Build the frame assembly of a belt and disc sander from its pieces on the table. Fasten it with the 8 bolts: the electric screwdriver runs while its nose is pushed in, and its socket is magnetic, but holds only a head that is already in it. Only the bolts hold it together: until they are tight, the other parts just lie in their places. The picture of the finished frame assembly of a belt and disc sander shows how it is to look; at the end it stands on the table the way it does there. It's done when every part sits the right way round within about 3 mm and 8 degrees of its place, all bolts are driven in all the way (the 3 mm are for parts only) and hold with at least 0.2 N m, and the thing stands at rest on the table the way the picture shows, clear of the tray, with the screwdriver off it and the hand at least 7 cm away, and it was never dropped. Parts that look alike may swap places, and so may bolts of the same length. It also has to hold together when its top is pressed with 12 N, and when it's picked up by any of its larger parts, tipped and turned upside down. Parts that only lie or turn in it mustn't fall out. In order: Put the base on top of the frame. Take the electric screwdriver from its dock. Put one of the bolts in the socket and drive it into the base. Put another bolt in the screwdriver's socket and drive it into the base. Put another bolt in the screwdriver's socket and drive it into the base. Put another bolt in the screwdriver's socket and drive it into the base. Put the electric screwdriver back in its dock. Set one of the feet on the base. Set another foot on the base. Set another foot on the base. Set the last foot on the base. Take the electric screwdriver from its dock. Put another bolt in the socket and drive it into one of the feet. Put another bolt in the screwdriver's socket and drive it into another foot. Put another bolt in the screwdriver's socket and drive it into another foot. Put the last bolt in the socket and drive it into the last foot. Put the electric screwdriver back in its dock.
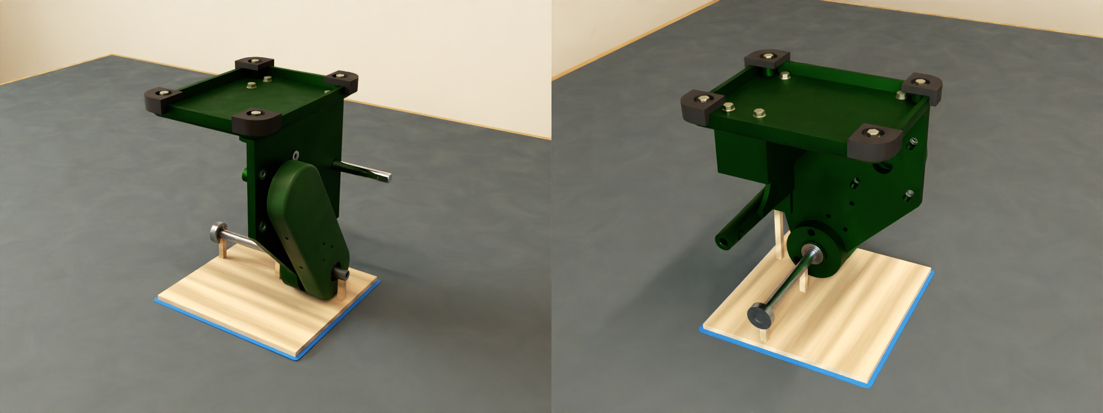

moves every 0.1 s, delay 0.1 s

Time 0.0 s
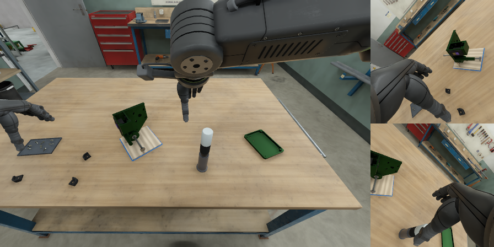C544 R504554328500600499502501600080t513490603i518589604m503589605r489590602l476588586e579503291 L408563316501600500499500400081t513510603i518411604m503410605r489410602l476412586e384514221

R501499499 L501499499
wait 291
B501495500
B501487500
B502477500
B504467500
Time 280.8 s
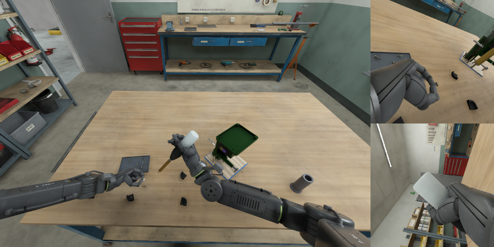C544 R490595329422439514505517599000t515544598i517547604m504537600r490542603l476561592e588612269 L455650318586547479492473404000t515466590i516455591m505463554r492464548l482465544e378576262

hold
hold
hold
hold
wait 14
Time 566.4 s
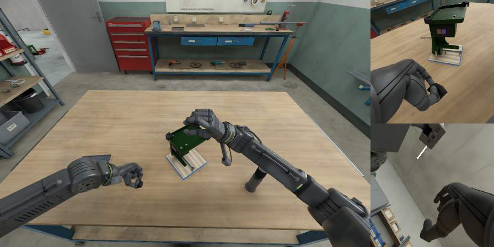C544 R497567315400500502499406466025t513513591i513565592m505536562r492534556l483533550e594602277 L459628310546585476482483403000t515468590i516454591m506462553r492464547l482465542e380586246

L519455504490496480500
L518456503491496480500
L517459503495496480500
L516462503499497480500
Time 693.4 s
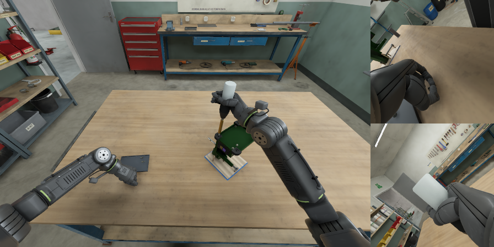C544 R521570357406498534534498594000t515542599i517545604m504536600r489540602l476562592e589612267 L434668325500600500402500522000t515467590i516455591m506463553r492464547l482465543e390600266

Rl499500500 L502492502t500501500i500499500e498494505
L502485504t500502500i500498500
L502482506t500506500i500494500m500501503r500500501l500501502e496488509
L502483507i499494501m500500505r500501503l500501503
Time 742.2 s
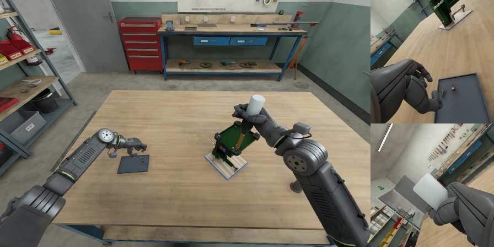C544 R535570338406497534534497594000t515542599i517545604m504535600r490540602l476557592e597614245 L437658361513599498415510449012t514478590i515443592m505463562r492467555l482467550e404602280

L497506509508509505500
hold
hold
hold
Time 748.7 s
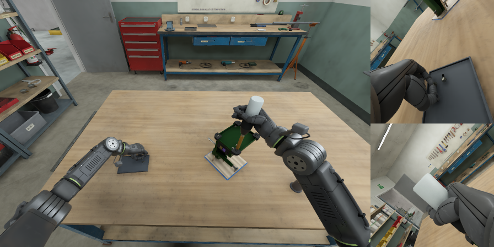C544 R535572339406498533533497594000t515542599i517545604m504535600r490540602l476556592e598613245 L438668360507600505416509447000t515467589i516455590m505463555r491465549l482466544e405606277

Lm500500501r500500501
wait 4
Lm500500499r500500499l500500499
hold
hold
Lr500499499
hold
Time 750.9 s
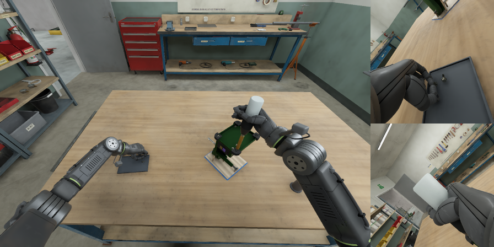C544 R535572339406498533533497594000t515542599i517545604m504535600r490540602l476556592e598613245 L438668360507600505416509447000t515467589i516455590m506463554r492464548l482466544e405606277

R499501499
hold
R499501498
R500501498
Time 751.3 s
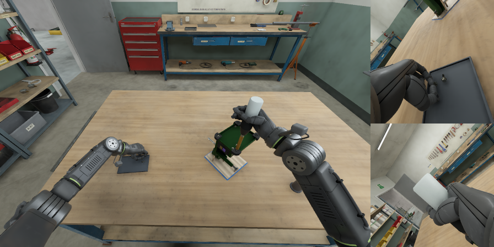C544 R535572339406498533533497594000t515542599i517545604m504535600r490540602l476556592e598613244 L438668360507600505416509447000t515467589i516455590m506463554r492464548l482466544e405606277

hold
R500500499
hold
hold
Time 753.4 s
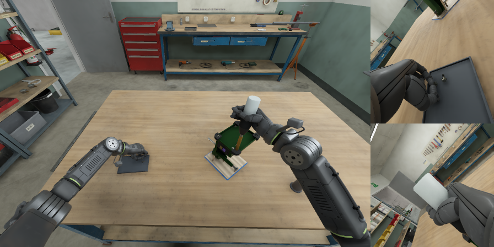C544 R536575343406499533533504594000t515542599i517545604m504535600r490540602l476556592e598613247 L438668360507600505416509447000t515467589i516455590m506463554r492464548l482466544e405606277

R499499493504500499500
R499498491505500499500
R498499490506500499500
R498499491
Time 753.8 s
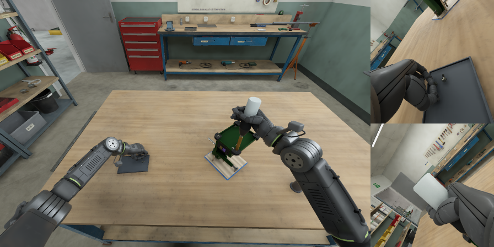C544 R536575341406499534534500594000t515542599i517545604m504535600r490540602l476556592e598613245 L438668360507600505416509447000t515467589i516455590m506463554r492464548l482466544e405606277

R499499494503500499500
hold
R500499499
hold
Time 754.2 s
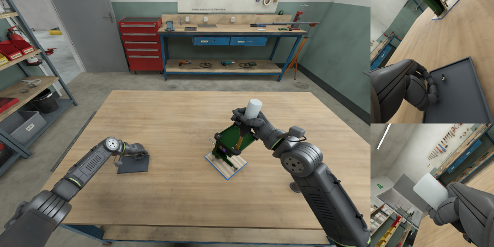C544 R535575339406498534534497594000t515542599i517545604m504535600r490540602l476556592e598613244 L438668360507600505416509447000t515467589i516455590m506463554r492464548l482466544e405606277

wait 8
R499499500
hold
hold
hold
R500498499
hold
R500497499
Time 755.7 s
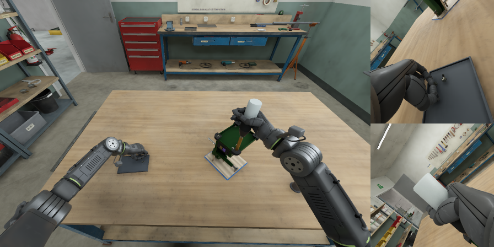C544 R535575339406498534534497594000t515542599i517545604m504535600r490540602l476556592e597613244 L438668360507600505416509447000t515467589i516455590m506463554r492464548l482466544e405606277

R500496499
R500495499
R500495498
Rl499500500
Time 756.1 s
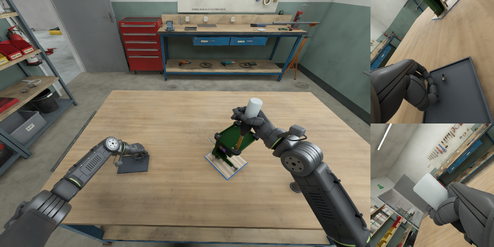C544 R535574339406498534534497594000t515542598i517545604m504535600r490540602l476556592e598613244 L438668360507600505416509447000t515467589i516455590m506463554r492464548l482466544e405606277

hold
hold
R499499499l501500500
hold
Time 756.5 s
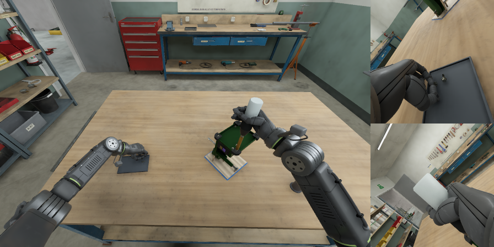C544 R535573339406498534534496594000t515542598i517545604m504535600r490540602l475557592e598613244 L438668360507600505416509447000t515467589i516455590m506463554r492464548l482466544e405606277

hold
R500498499
R500497499
R500495499
R499495499
R499495499
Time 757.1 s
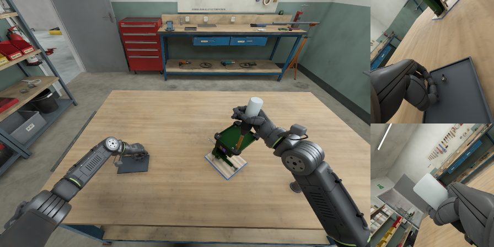C544 R535573339406498534534497594000t515542598i517545604m504535600r490540602l476557592e598613245 L438668360507600505416509447000t515467589i516455590m506463554r492464548l482466544e405606277

R499496499
hold
hold
hold
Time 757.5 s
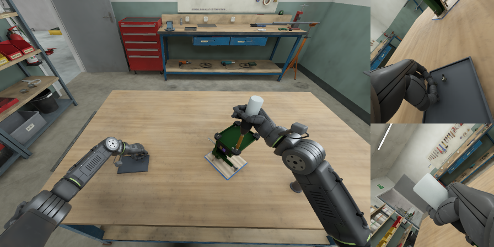C544 R535572339406498534534496594000t515542598i517545604m504535600r490540602l475557592e597613245 L438668360507600505416509447000t515467589i516455590m506463554r492464548l482466544e405606277

hold
hold
hold
hold
hold
hold
hold
hold
hold
hold
hold
hold
hold
hold
hold
hold
hold
hold
hold
hold
hold
hold
hold
hold
hold
hold
hold
hold
hold
hold
Rl499500500
hold
hold
Rl501499500
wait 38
Rt508526481l499500500
hold
hold
Rl501499500
hold
hold
hold
hold
hold
hold
hold
hold
hold
hold
hold
hold
hold
hold
hold
hold
hold
hold
hold
hold
hold
hold
hold
hold
hold
R500500499
hold
R500502499
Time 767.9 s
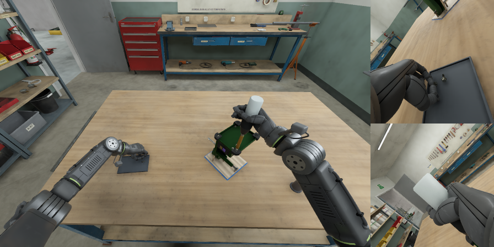C544 R535572339406498534534496594000t515543598i517545604m504535600r490540602l476556592e597613245 L438668360507600505416509447000t515467589i516455590m506463554r492464548l482466544e405606277

R500502499
R500502499
R500501498
hold
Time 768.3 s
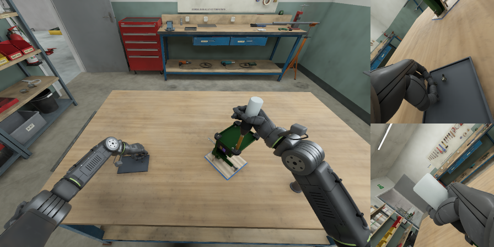C544 R535573339406498534534496594000t515543598i517545604m504535600r490540602l476556592e598613245 L438668360507600505416509447000t515467589i516455590m506463554r492464548l482466544e405606277

hold
hold
hold
hold
hold
hold
hold
hold
hold
hold
hold
hold
hold
hold
hold
hold
hold
hold
hold
hold
hold
hold
hold
Rt507526481
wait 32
R499500499
R499501499
hold
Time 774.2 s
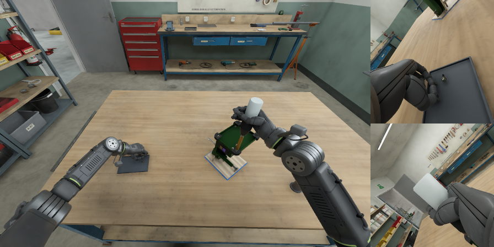C544 R535573339406498533534496594000t515543598i517545604m504535600r490540602l476556592e597613244 L438668360507600505416509447000t515467589i516455590m506463554r492464548l482466544e405606277

R500501499
R500501499
hold
hold
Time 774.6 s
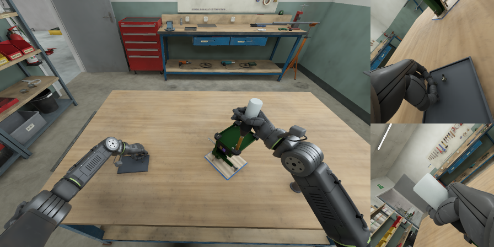C544 R535574339406498534534496594000t515543598i517545604m504535600r490540602l476556592e598613244 L438668360507600505416509447000t515467589i516455590m506463554r492464548l482466544e405606277

hold
hold
Rt508526481
hold
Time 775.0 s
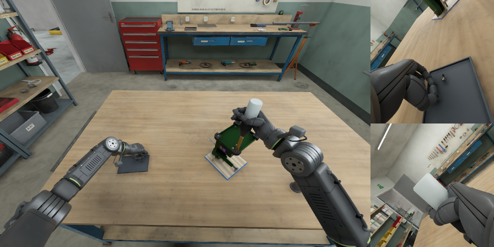C544 R535574339406498534534497594000t515543598i517545604m504535600r490540602l476556592e598613244 L438668360507600505416509447000t515467589i516455590m506463554r492464548l482466544e405606277

hold
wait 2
R500500499
hold
hold
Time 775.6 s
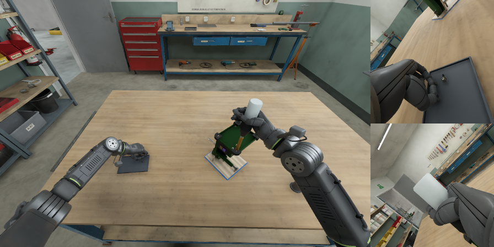C544 R536574339406498534534497594000t515543599i517545604m504535600r490540602l476556592e598613244 L438668360507600505416509447000t515467589i516455590m506463554r492464548l482466544e405606277

R499499498
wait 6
R500499499
R500499500
R500500500
hold
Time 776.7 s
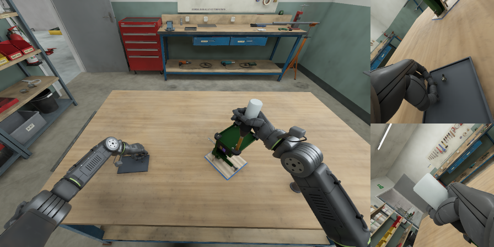C544 R535575339406498534534497594000t515543599i517545604m504535600r490540602l476556592e598613243 L438668360507600505416509447000t515467589i516455590m506463554r492464548l482466544e405606277

hold
hold
hold
hold
hold
hold
hold
hold
R500500499
hold
hold
hold
hold
hold
hold
hold
hold
hold
hold
Rt507526481
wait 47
R499500499
hold
R499500498
hold
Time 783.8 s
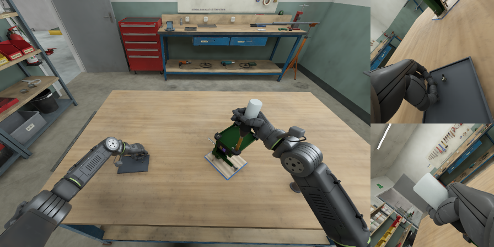C544 R535575339406499534534497594000t515543599i517545604m504535600r490540602l476556592e598613244 L438668360507600505416509447000t515467589i516455590m506463554r492464548l482466544e405606277

hold
hold
Rl499500500
hold
hold
Rl501500500
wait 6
Rl499500500
hold
hold
Rl500499500
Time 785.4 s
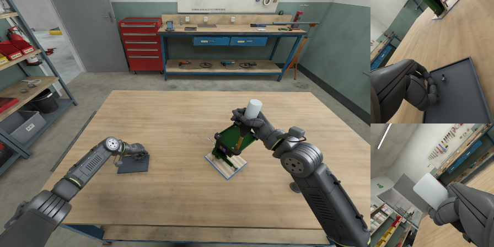C544 R535575339406499533534496594000t515543598i517545604m504535600r490540602l475557592e598613244 L438668360507600505416509447000t515467589i516455590m506463554r492464548l482466544e405606277

Rl501499500
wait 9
Rl499500500
hold
hold
hold
Rl501499500
hold
Rt506526481
hold
hold
hold
hold
hold
Rt507526481l499500500
hold
hold
Rl501500500
hold
hold
hold
Rl499500500
hold
hold
Rl500499500
hold
Rl501499500
hold
hold
hold
hold
Rl499500500
hold
hold
Rl500499500
Rl501499500
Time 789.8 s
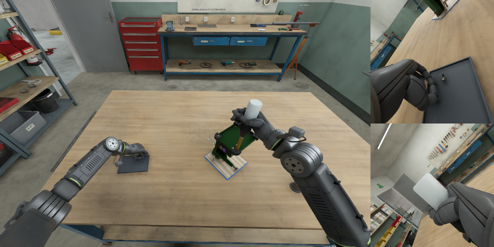C544 R535575339406499533534496594000t515543598i517545604m504535600r490540602l476556592e598613244 L438668360507600505416509447000t515467589i516455590m506463554r492464548l482466544e405606277

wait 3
R499501499
Rl499500500
R499501500
R499501500
R500502500
Rl501499500
hold
hold
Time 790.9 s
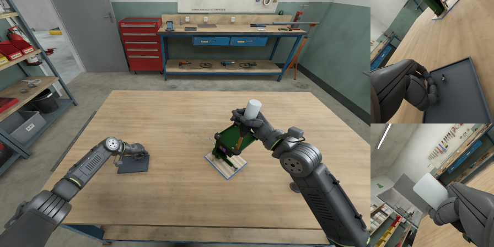C544 R535575339406499534534496594000t515543598i517545604m504535600r490540602l475557592e598614244 L438668360507600505416509447000t515467589i516455590m506463554r492464548l482466544e405606277

hold
R499502499
hold
hold
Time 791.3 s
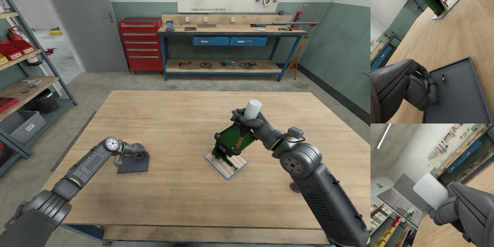C544 R535576339406499534534496594000t515543598i517545604m504535600r490540602l476556592e598614244 L438668360507600505416509447000t515467589i516455590m506463554r492464548l482466544e405606277

R500501499
Rl499500500
R500501499
R500502499
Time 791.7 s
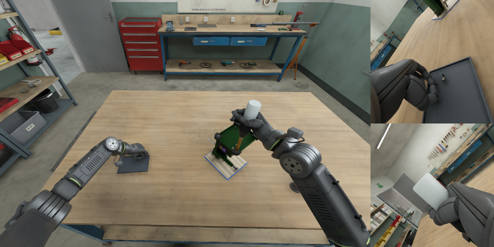C544 R535576339406499533533496594000t515543598i517545604m504535600r490540602l476556592e598614243 L438668360507600505416509447000t515467589i516455590m506463554r492464548l482466544e405606277

Rl501500500
hold
hold
R500502500
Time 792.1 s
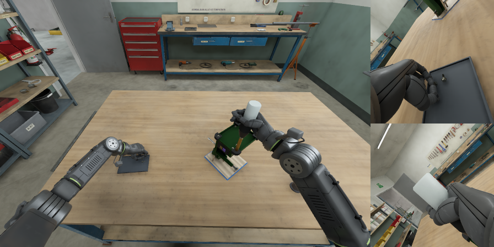C544 R535576339406499533534496594000t515543598i517545604m504535600r490540602l476557592e598614243 L438668360507600505416509447000t515467589i516455590m506463554r492464548l482466544e405606277

Rl499500500
hold
hold
Rr500500501l500499500
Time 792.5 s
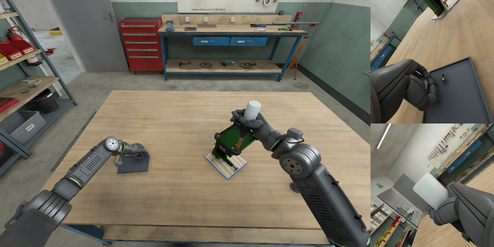C544 R535576339406499534534496594000t515543598i517545604m504535600r490540602l475557592e598614243 L438668360507600505416509447000t515467589i516455590m506463554r492464548l482466544e405606277

R499502499
Rl501499500
Rr500501500
Rr500501500
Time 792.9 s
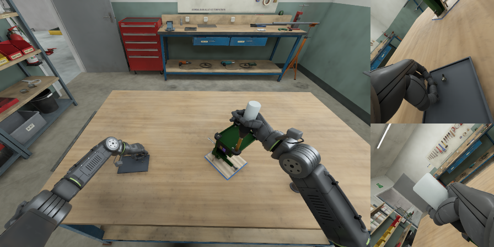C544 R535576339406499534534496594000t515543598i517545604m504535600r489541604l476556592e598614243 L438668360507600505416509447000t515467589i516455590m506463554r492464548l482466544e405606277

hold
R500502499r501498499l499500500
Rr501497498
Rr501496498
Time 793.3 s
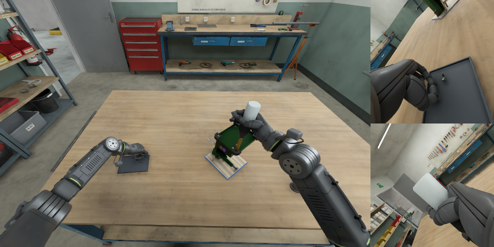C544 R535577339406499533533496594000t515543598i517545604m504535600r490542603l476557592e598613243 L438668360507600505416509447000t515467589i516455590m506463554r492464548l482466544e405606277

hold
Rr499500500l501499500
hold
hold
